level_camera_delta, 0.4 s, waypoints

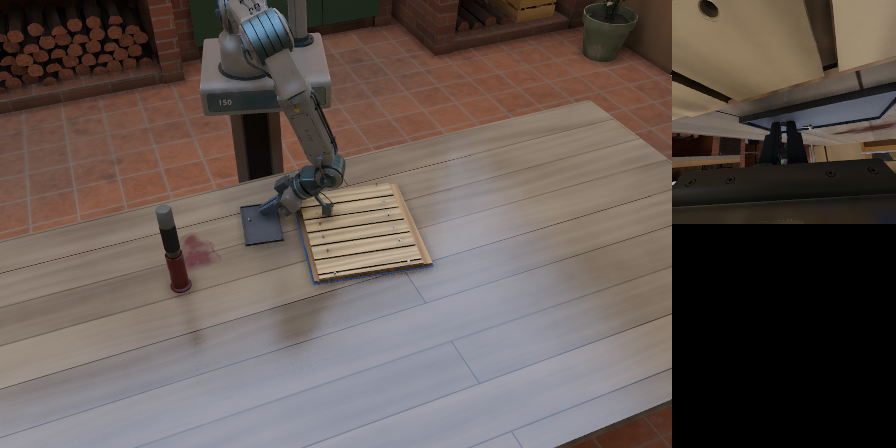R -187 1079 1273, -76 64 12, -16 0 -99, 6. Base. Camera 1097, 0 66 75, 100 0 0

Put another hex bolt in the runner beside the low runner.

R505489501499503493497 B500500500
